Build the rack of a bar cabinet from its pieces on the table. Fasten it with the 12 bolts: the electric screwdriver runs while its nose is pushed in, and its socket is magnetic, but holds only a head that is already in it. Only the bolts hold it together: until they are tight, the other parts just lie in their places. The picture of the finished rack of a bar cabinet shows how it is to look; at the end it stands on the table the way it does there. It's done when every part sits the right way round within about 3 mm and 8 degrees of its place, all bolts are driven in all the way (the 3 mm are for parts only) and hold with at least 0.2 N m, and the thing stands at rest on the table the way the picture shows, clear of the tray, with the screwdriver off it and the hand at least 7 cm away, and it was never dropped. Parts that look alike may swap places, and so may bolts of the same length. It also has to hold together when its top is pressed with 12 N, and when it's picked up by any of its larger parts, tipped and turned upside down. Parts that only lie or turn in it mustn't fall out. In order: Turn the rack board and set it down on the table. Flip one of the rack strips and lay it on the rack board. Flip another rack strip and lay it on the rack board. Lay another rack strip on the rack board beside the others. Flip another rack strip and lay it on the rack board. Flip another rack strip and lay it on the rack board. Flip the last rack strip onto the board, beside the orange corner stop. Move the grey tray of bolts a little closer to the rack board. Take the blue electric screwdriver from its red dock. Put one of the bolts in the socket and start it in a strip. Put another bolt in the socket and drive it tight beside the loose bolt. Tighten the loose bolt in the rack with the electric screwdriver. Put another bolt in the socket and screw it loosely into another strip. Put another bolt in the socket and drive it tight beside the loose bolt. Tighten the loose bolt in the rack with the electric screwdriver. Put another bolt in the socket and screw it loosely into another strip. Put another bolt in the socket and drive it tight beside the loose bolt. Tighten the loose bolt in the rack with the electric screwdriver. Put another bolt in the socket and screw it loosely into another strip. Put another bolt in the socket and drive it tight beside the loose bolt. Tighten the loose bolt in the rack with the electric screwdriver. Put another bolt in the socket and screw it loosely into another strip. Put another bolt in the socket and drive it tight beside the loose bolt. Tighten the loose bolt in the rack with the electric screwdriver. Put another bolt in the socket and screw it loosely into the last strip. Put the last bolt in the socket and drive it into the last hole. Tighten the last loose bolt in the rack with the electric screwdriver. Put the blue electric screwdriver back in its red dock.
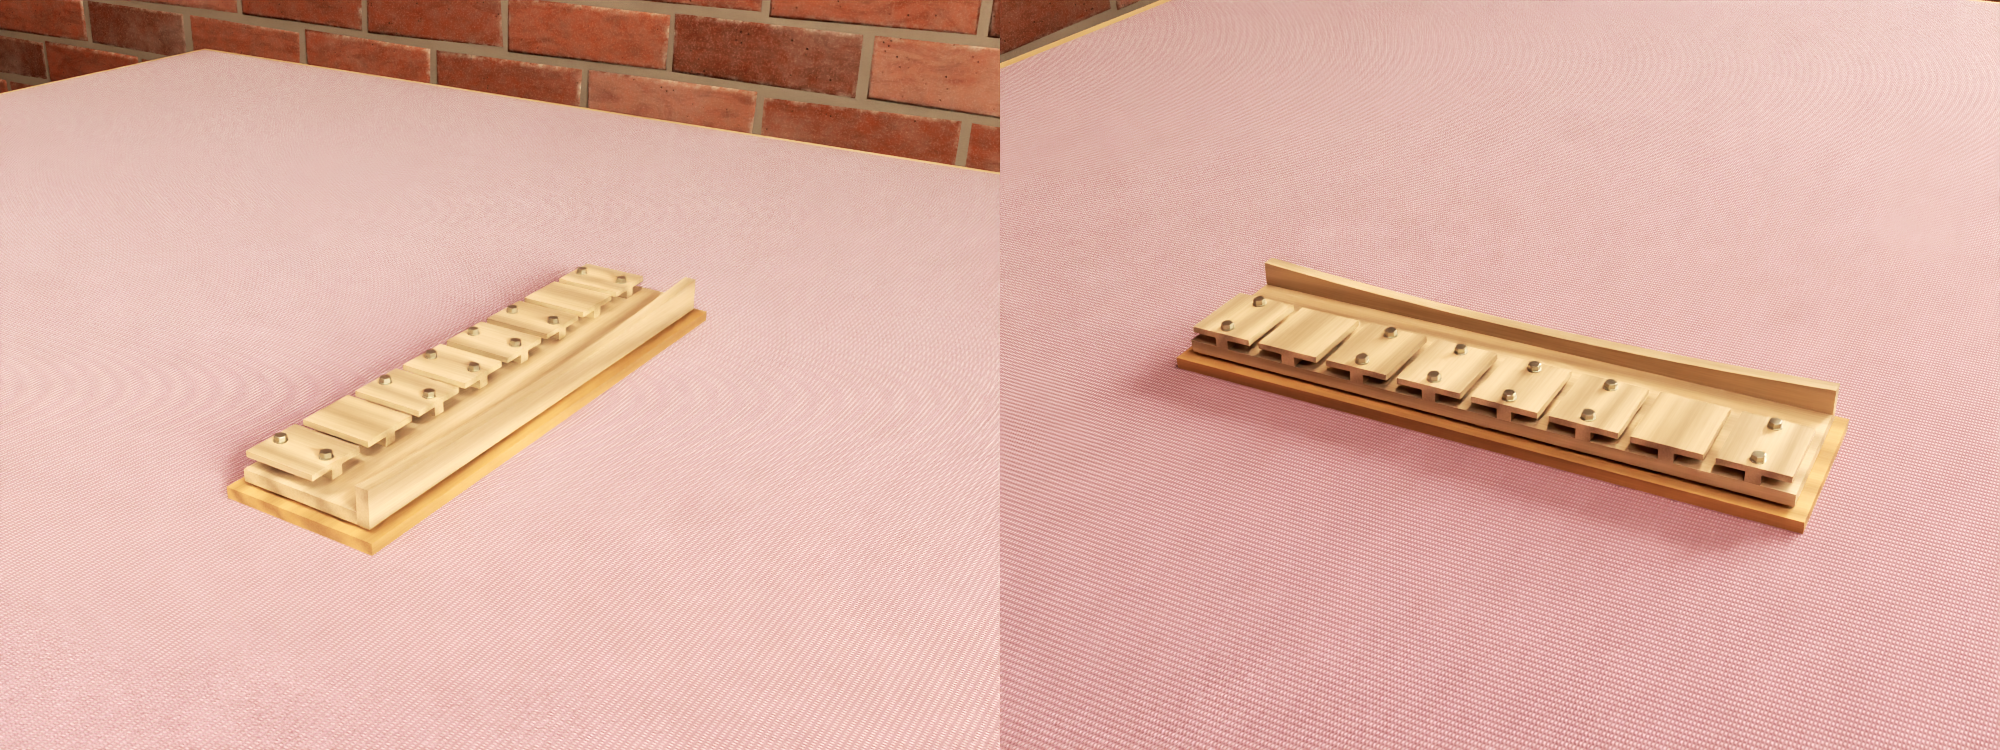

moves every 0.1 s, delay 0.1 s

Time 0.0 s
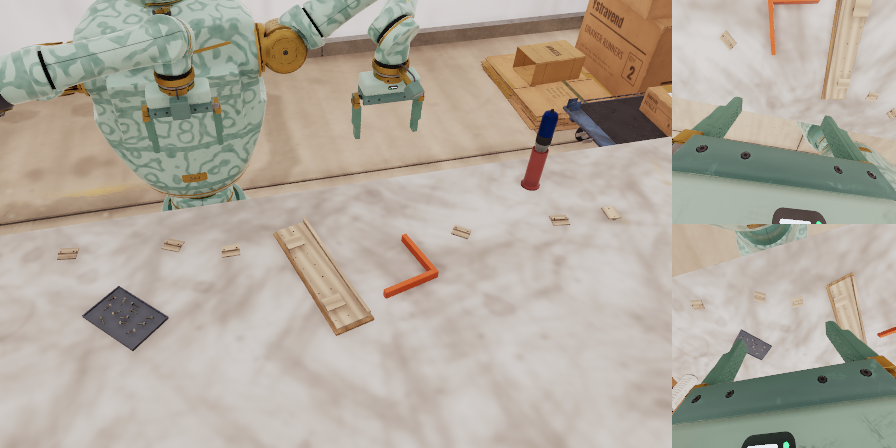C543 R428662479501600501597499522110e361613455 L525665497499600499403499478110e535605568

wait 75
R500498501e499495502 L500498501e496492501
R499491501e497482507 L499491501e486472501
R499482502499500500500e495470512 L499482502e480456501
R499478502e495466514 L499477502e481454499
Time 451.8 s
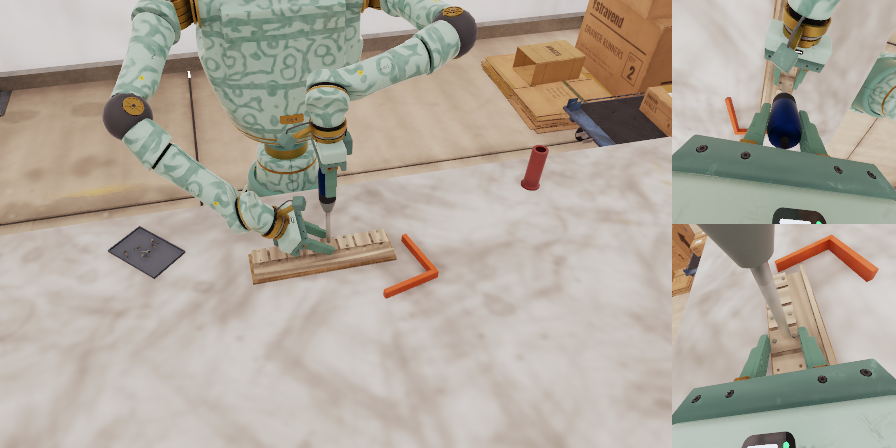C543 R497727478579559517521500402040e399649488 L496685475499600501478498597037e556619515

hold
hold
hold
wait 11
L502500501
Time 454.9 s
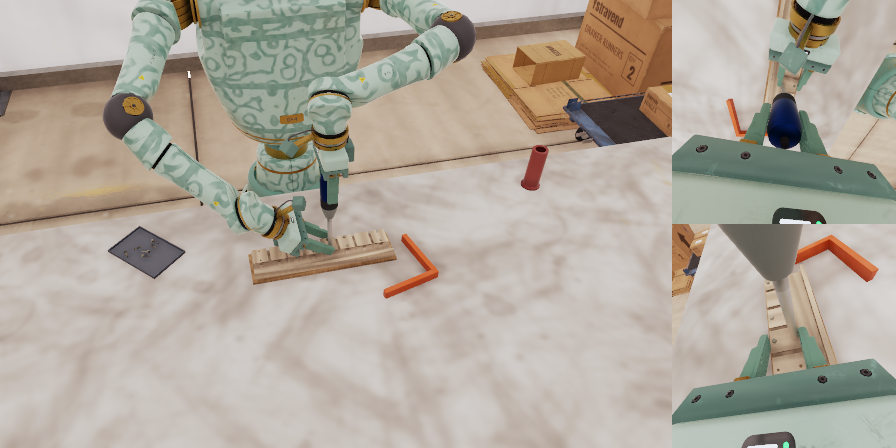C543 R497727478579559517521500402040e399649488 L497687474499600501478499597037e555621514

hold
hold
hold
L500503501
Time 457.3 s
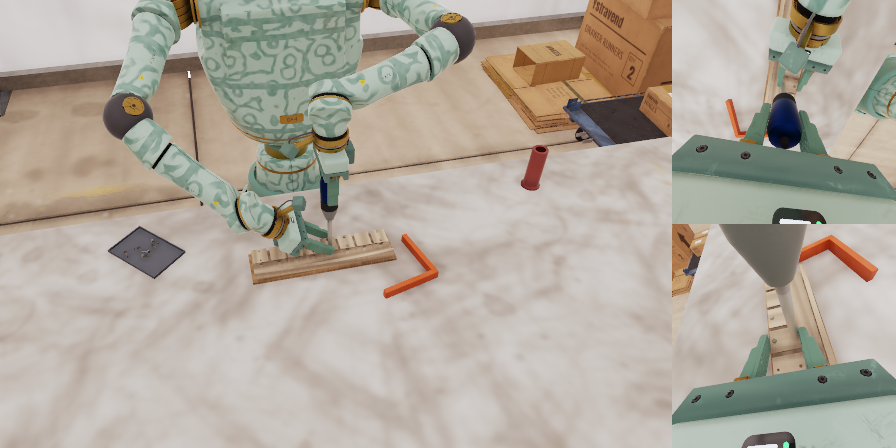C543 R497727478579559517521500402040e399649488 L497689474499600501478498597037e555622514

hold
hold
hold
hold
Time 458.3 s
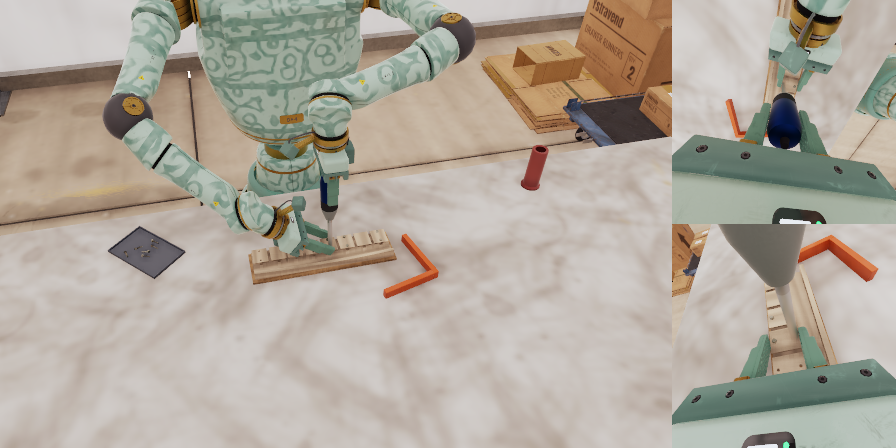C543 R497727478579559517521500402040e399649488 L497689474499600501478498597037e555622514

L500503501
hold
hold
hold
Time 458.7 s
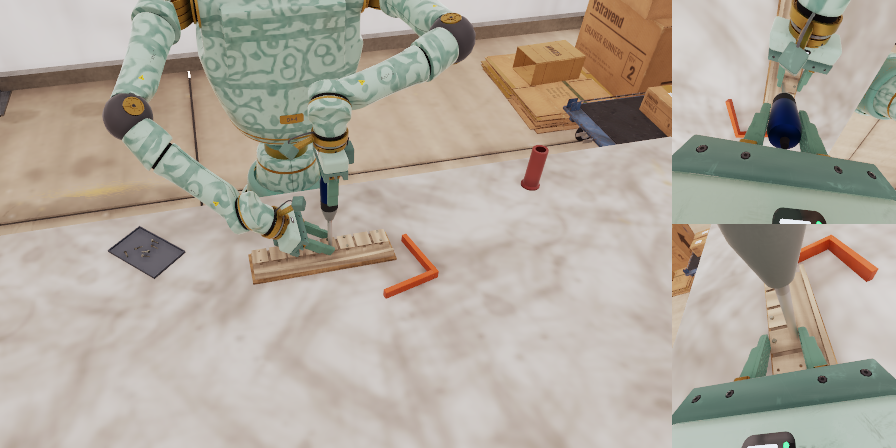C543 R497727478579559517521500402040e399649488 L497689474499600501478499597037e555622514

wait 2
Le501510501
L500502500
L500498500
L500494501
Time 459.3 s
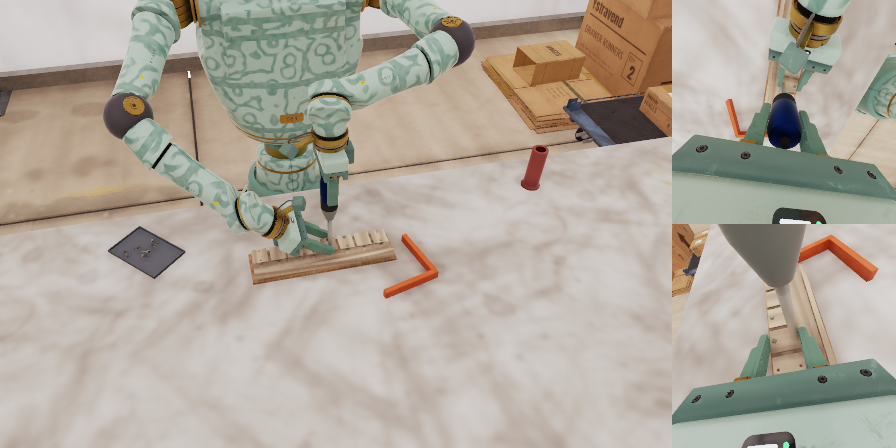C543 R497727478579559517521500402040e400649488 L497688474499600502478498597037e555624515

L500491501
L500487500
L499484501
L499484501
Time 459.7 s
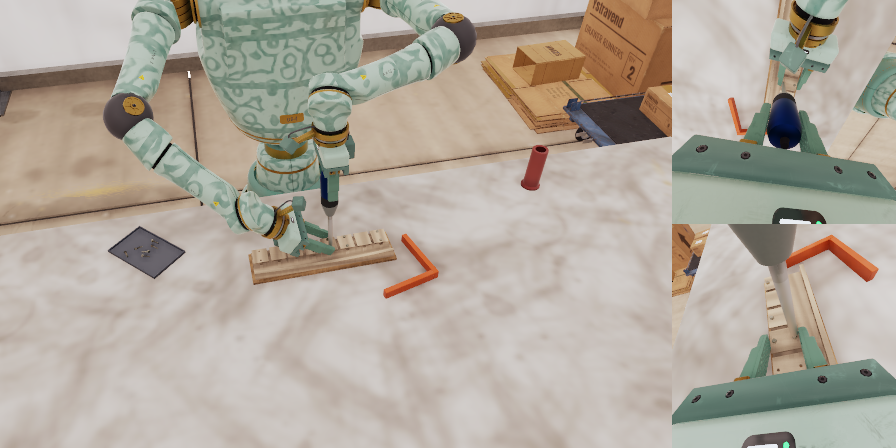C543 R497727478579559517521500402040e399649488 L497685474499600501478499597037e556622515

L500483501
R499499500499500500514 L500485501
L500491501
hold
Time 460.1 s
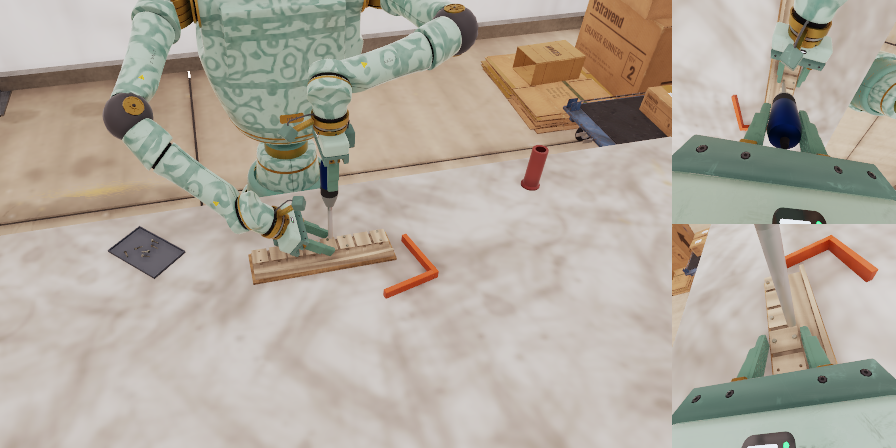C543 R497727478579559517521500402054e399649488 L497679474499600501478499597037e556618515

R500500501
hold
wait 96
R497495500
R493490499
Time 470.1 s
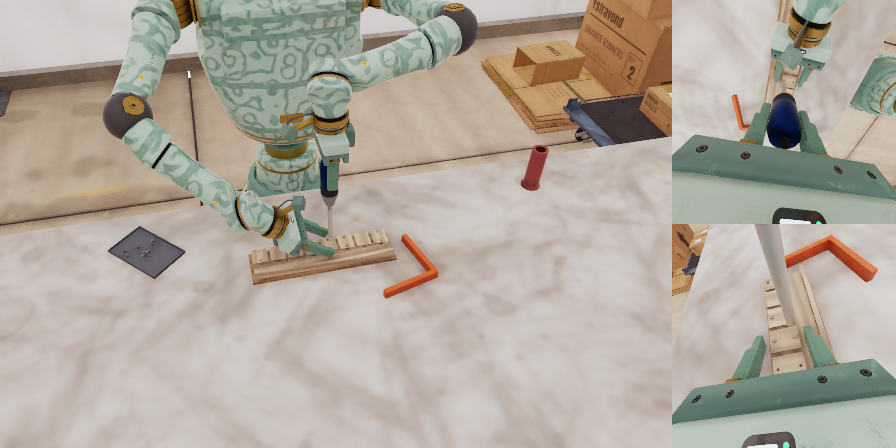C543 R497727478579559517521500402054e399649488 L497679474499600501478499597037e556618515

R487486497
R481484496
R470481496
R463477496
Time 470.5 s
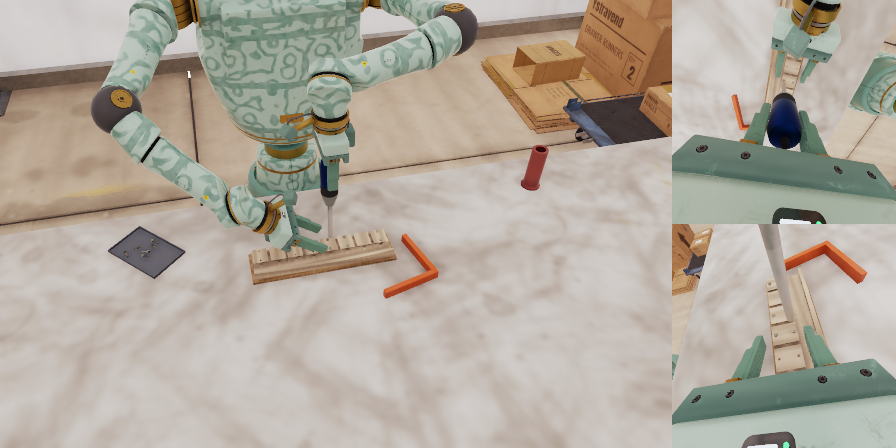C543 R492722477579559517521500402054e394644487 L497679474499600501478499597037e556618515

R473483497e479481501
R490493500501499500500e499484497
Re510487494
R501500500e511487494
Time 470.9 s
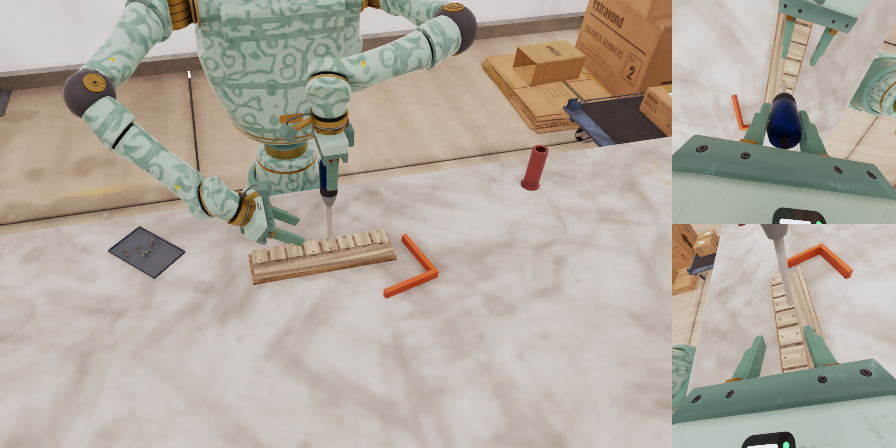C543 R480715475579559517521500402054e385636488 L497679474499600501478499597037e556618515

Re512487495
Re512486496
R498499501501502501460e510486496
R489497505509512507460
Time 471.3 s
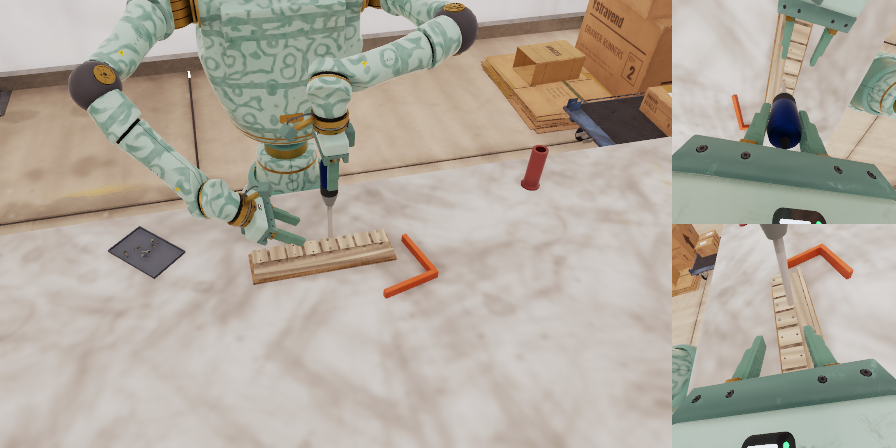C543 R481715475579559518522500402054e390631485 L497679474499600501478499597037e556617515

R480495509518523514460
R478496512523532518489
R481499514524536519500
R485502512519531515500
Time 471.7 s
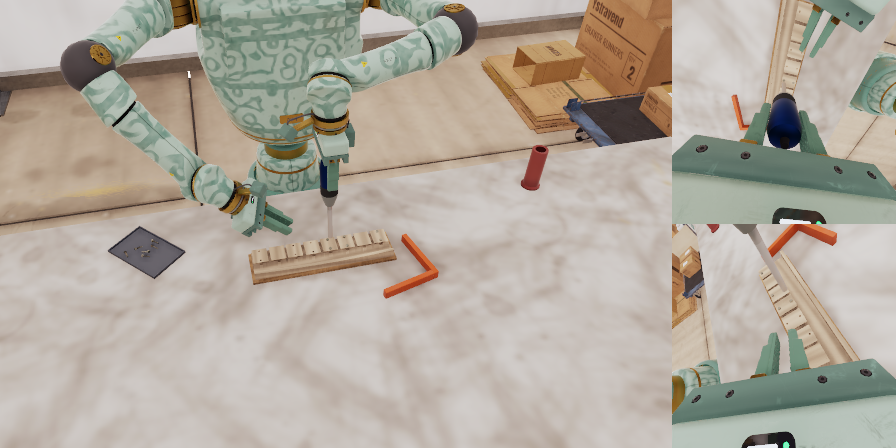C543 R474714478572569509489524404014e389619485 L497679474499600501478499597037e556618515

R489502509513525511500
R490501508511522509500
R489501509511523509500
R485502510513531510500e486505503
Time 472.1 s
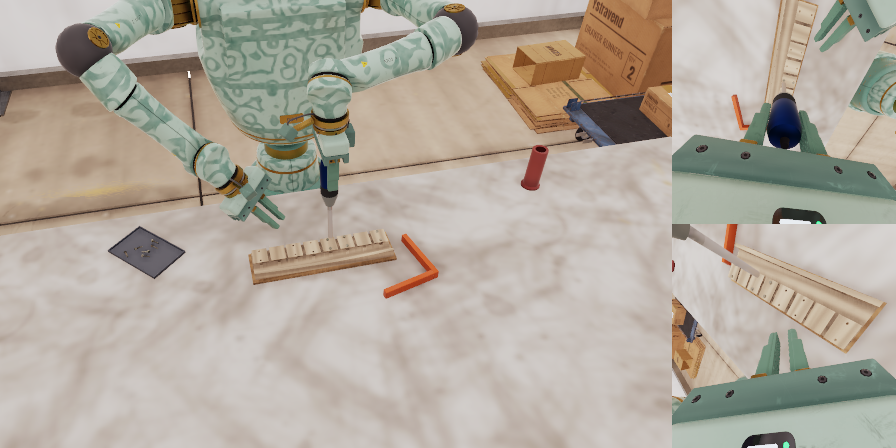C543 R468715483559580499446539425013e390613486 L497679474499600501478499597037e556618515

R481502510515541511500
R477503508515546510500
R475502506512548509500
R474502504509549508500
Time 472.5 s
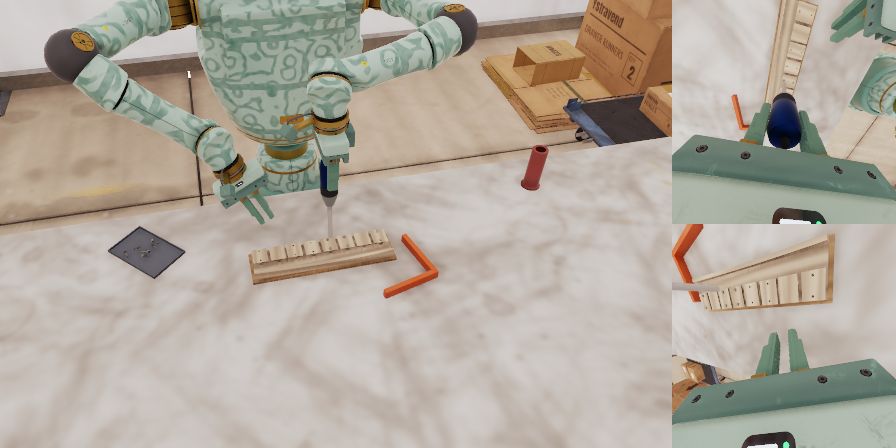C543 R461716486543590488411539476013e382618488 L497679474499600501478499597037e556618515

R474502502507550506500e495512502
R475502500504550504500e495516503
R474501498501551503500e492525505
R473500497498551502500
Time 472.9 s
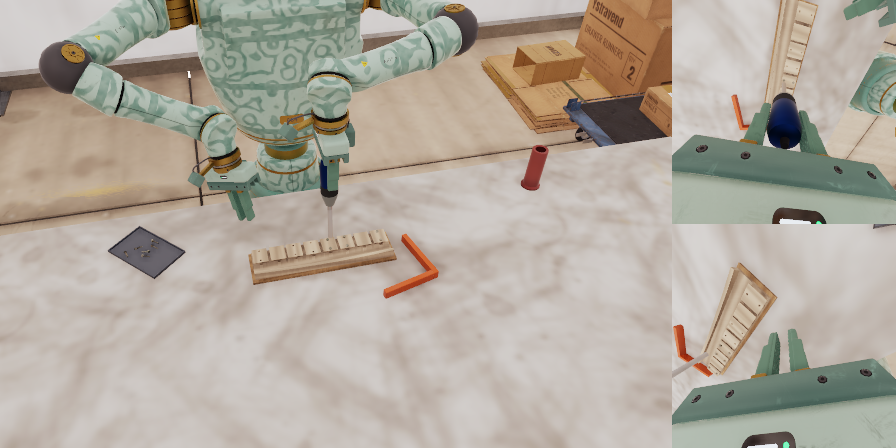C543 R451716487523595477413530540013e377625489 L497679474499600501478499597037e556618515

R473501497495550500500
R473500497492550498500 L500498500
R473500498489550497500
R473500497486549496500
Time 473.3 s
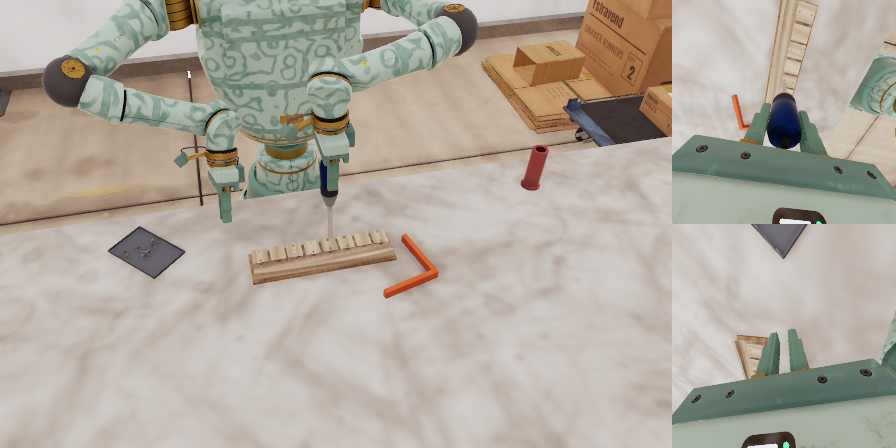C543 R439717486499594465464532587013e376632491 L497679474499600501478499597037e556618515

R472500496484547496500
R469500495485539496500
R463500493487528496500
R457501490492515498500
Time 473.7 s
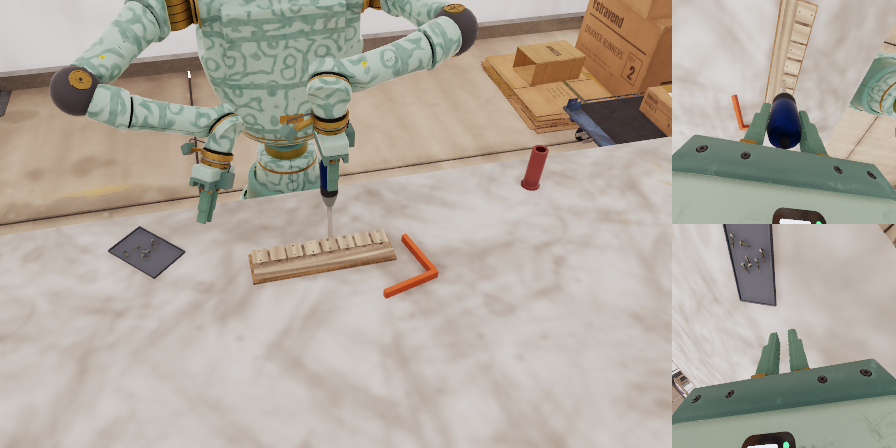C543 R424717483474585455535552578013e377637491 L497679474499600501478499597037e556618515

R452503487e452498530
R451503483
R452502481500500500500e456493537
R452502480
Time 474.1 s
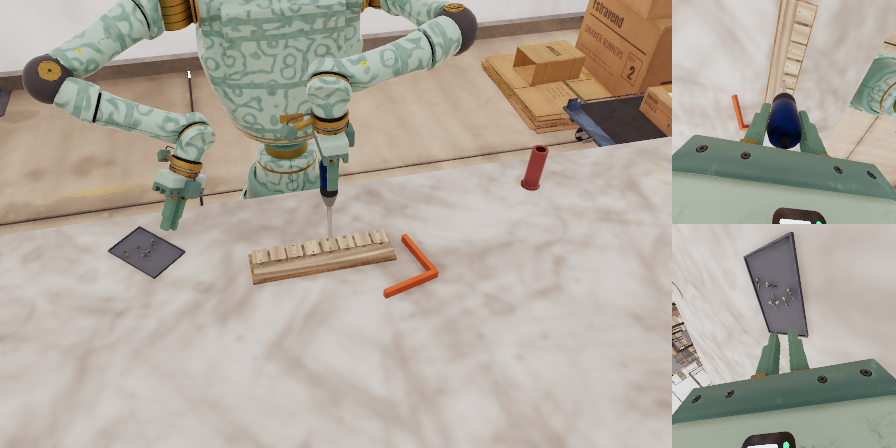C543 R404718477469583453546556569013e359636502 L497679474499600501478499597037e556618515

R454504480
R460508482
R470512487
R483513494
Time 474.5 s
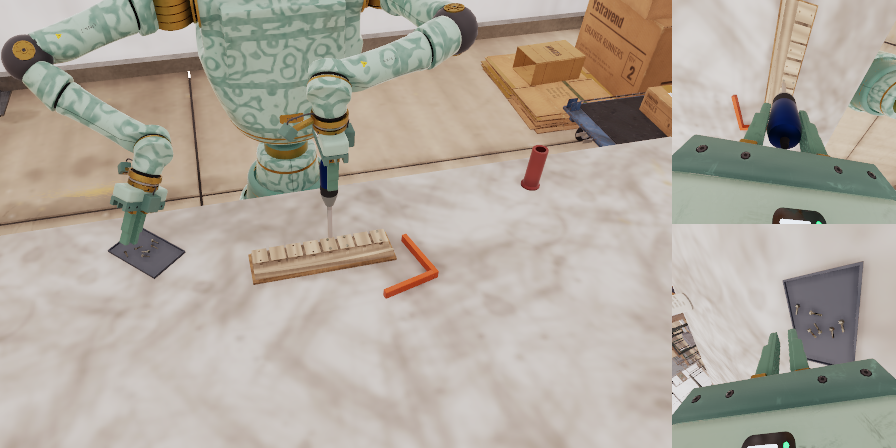C543 R385720469470583454546556569013e346633516 L497679474499600501478499597037e556618515

R494511499
R500506501
R501502501
hold
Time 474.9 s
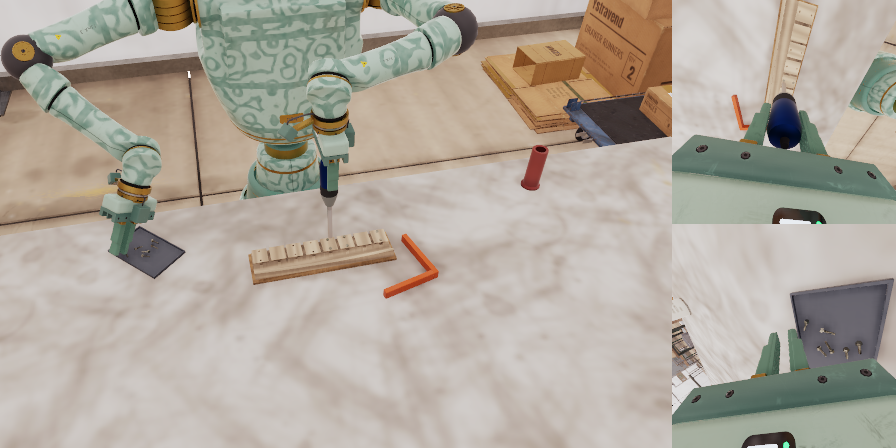C543 R381725467470583453546556569013e345634517 L497679474499600501478499597037e556618515

hold
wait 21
R500503500
R500508500
R501510500
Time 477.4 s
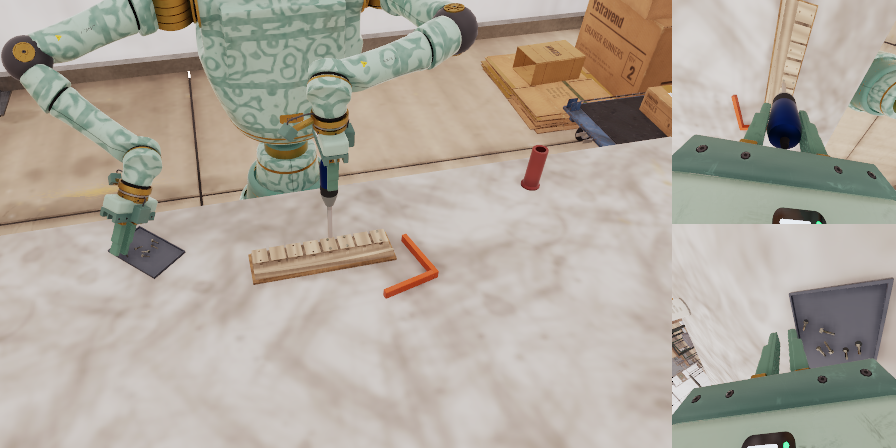C543 R381725467470583453546556569013e346634516 L497679474499600501478499597037e556618515

R501508501
R501504502
R502501504
R504499505
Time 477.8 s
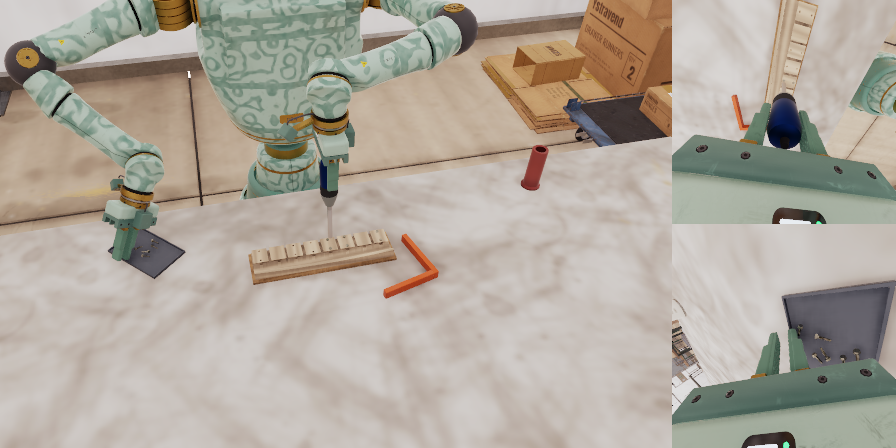C543 R381729467469583453546556569013e347636515 L497679474499600501478499597037e556618515

R504499506
R503499505
R502500504
R502500503
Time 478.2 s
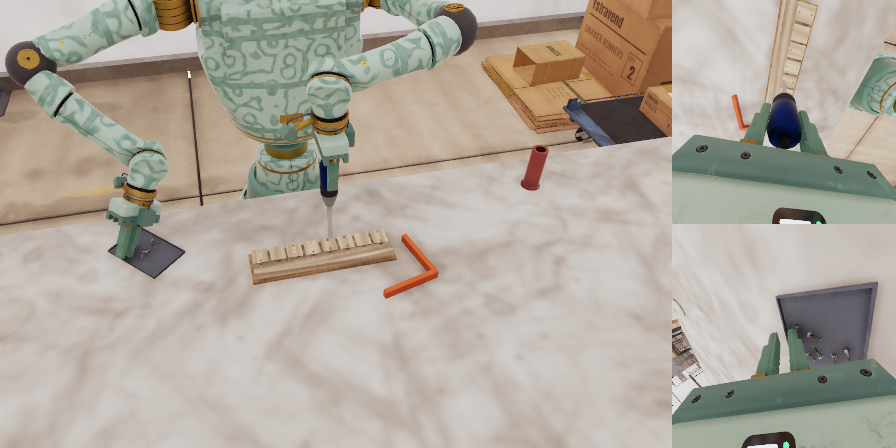C543 R382729469470583453546556569013e347636515 L497679474499600501478499597037e556618515

R502499503
hold
hold
hold
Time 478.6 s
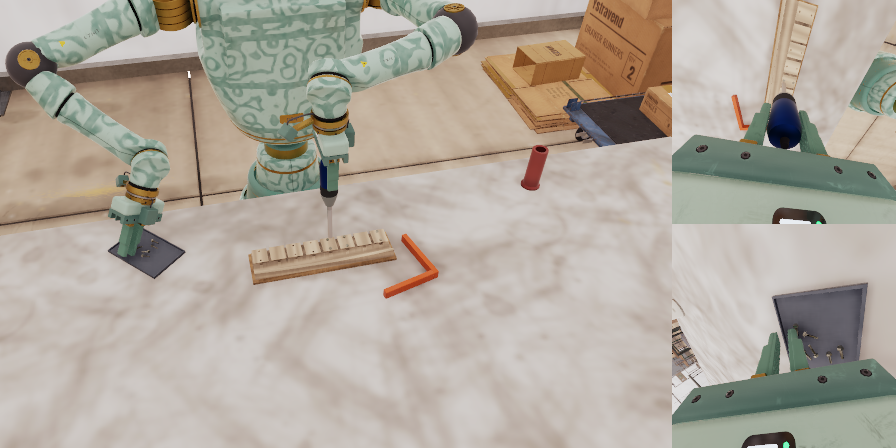C543 R383729470470583453546556569013e347636515 L497679474499600501478499597037e556618515

hold
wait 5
R500497500
R499493499
R499489500
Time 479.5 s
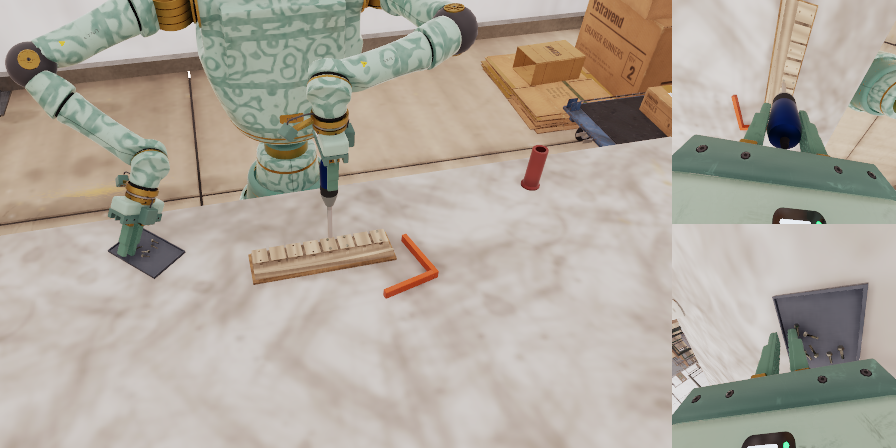C543 R383728470470583453546556569013e347636515 L497679474499600501478499597037e556618515

R500487503
R501486502
R500486500
R499494499
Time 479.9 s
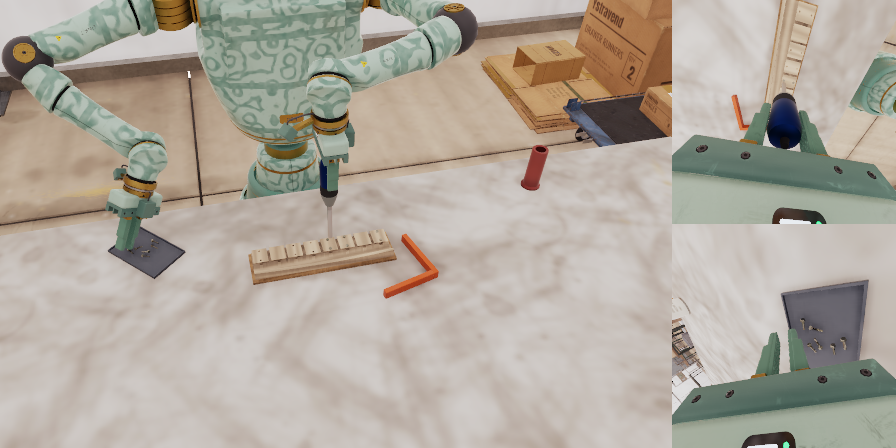C543 R383723470470583453546556569013e345634517 L497679474499600501478499597037e556618515

R499503499
R500507499
R500507500
R500504501
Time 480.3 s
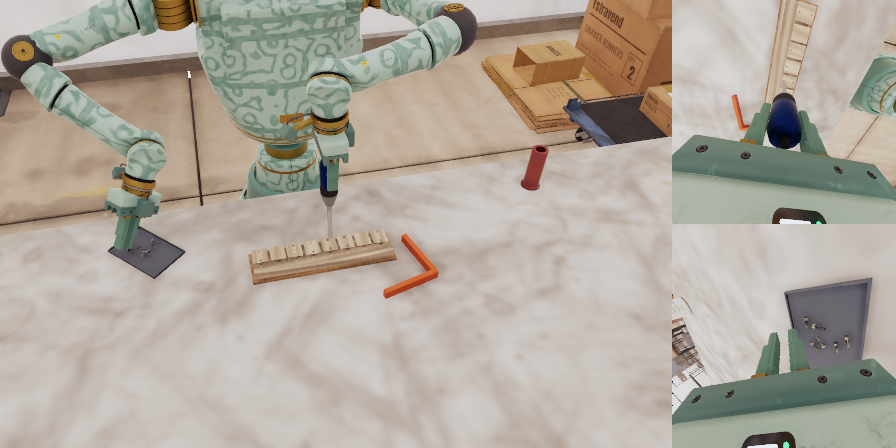C543 R383723470470583453546556569013e345634517 L497679474499600501478499597037e556618515

hold
hold
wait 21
R500503501
R500508501
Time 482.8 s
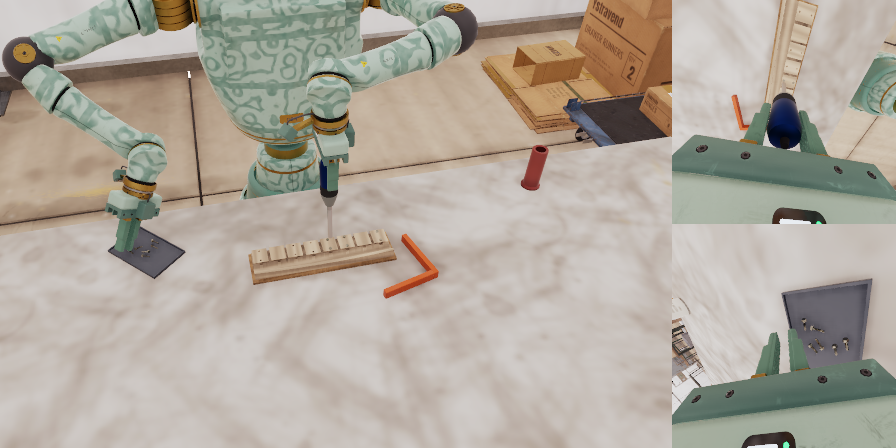C543 R383725470470583453546556569013e346635517 L497679474499600501478499597037e556618515

R500511501
R501510501
R501506502
hold
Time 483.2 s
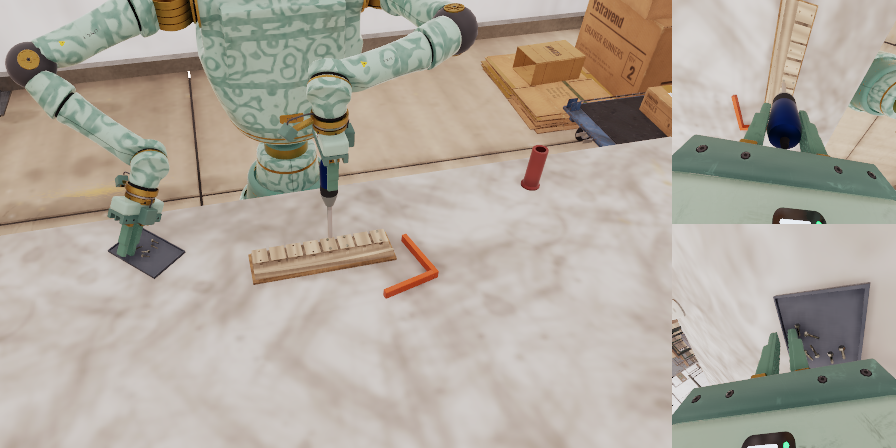C543 R383729470470583453546556569013e347637515 L497679474499600501478499597037e556618515

R501500503
R502500503
R502500503
hold
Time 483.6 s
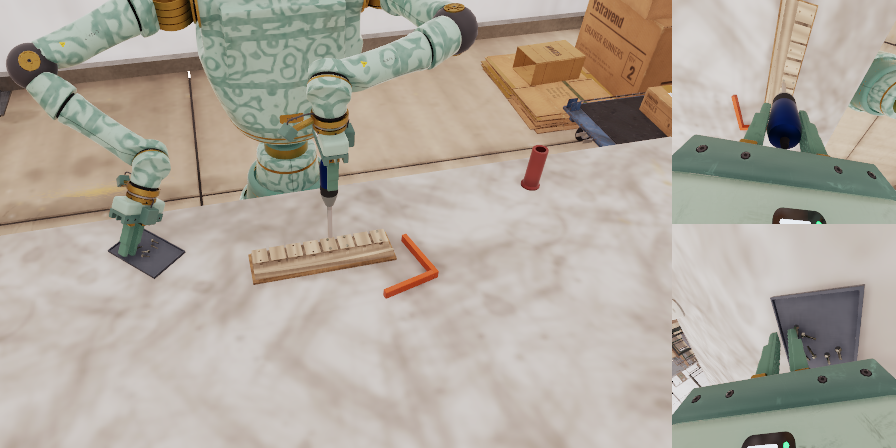C543 R383729471469583453546556569013e347637515 L497679474499600501478499597037e556618515

R501500502
R501500502
hold
hold
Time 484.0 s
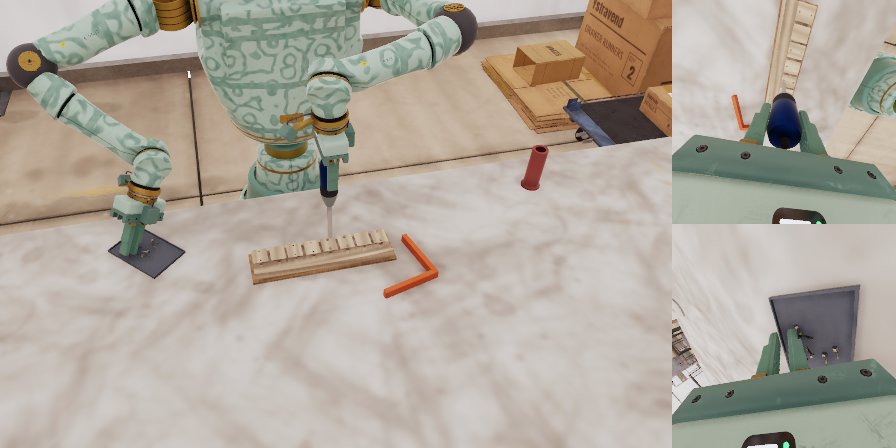C543 R384729471469583453546556569013e347637515 L497679474499600501478499597037e556618515

hold
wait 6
R500499501
R500496500
R499492499
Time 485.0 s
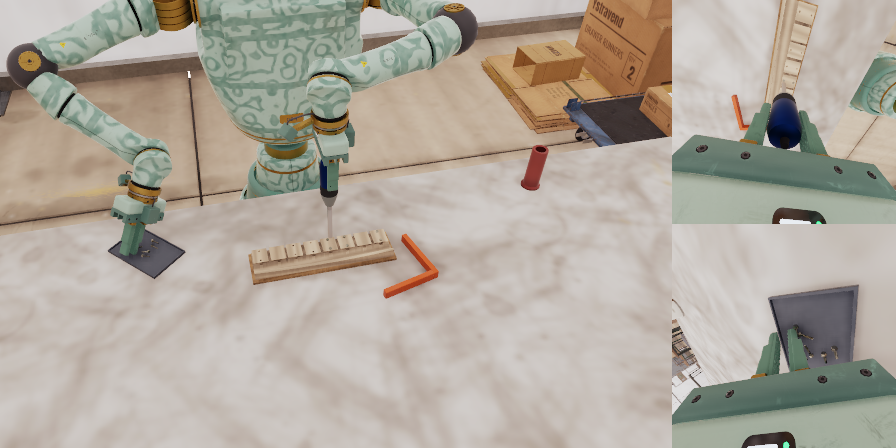C543 R384729471470583453546556569013e347637515 L497679474499600501478499597037e556618515

R499488500e497493502
R500487502
R502491502503501497500
R502498502507502494500
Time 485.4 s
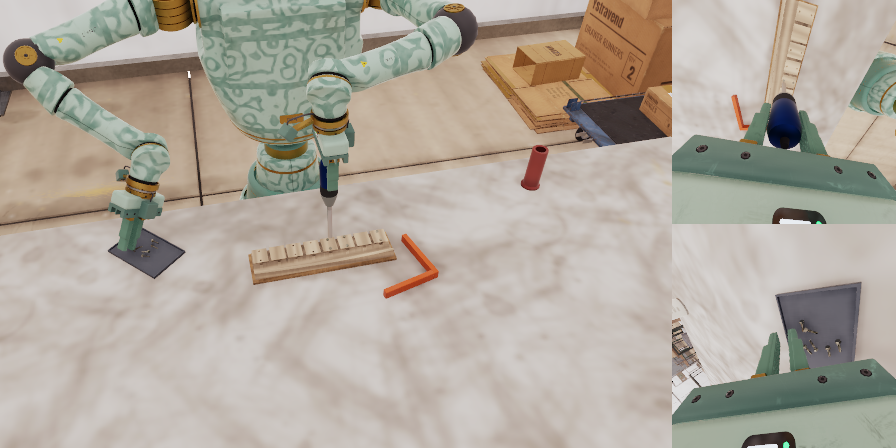C543 R384726471470583453546556569013e346635516 L497679474499600501478499597037e556618515

R501502502512502491500
R503503502517503488500
R505503503519504486500
R505502503519504486500
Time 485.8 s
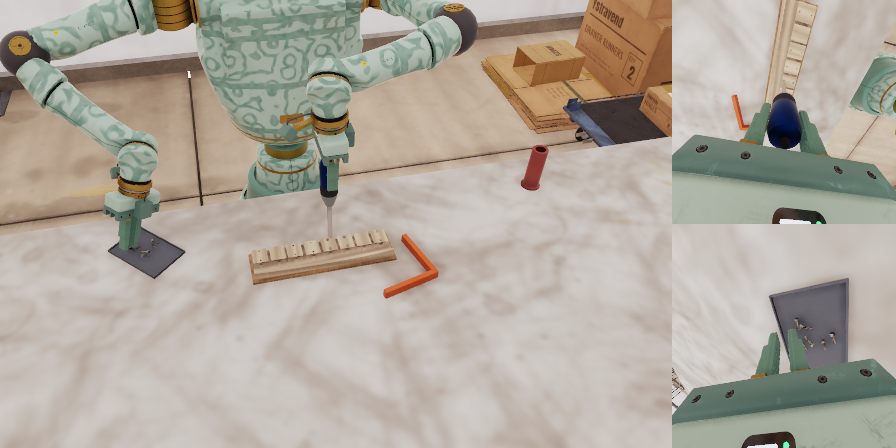C543 R385725472480593469555537575013e344632518 L497679474499600501478499597037e556618515

R504501502517503488500
R504500502515503489500
R504500502511502492500
R502500502506501495500
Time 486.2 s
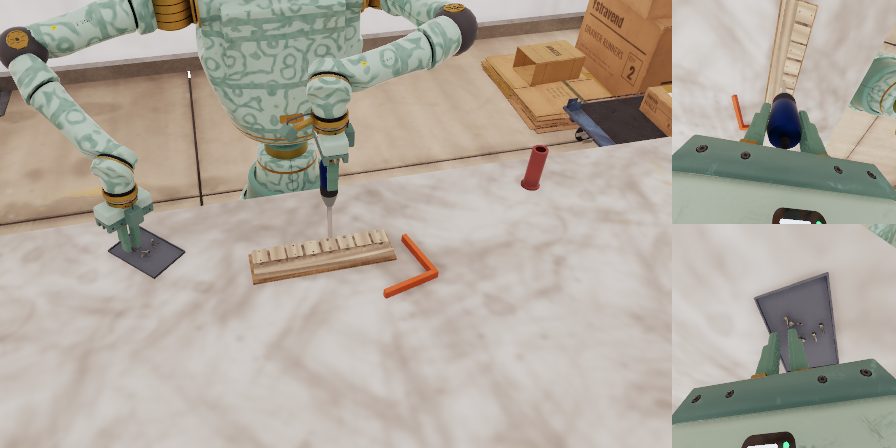C543 R387726473497600495563506578013e344630518 L497679474499600501478499597037e556618515

R501500502503501498500
hold
hold
hold
